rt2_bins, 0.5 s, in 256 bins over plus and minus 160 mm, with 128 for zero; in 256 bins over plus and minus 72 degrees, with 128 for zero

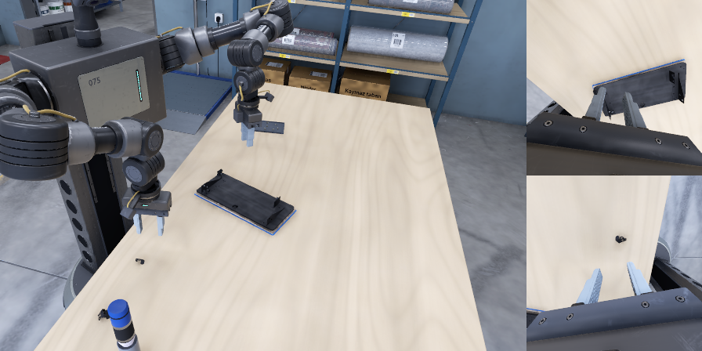R 401 -160 853, -5 -2 -100, -84 -55 5, 45. L 401 270 932, 0 0 -100, 87 -49 0, 31. Base. Camera 1024 -612 1575, -43 69 -59, 82 56 6

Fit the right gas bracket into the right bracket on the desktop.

0 124 105 101 127 129 109 151 128 128 128 128 128 128 182 128 128 128
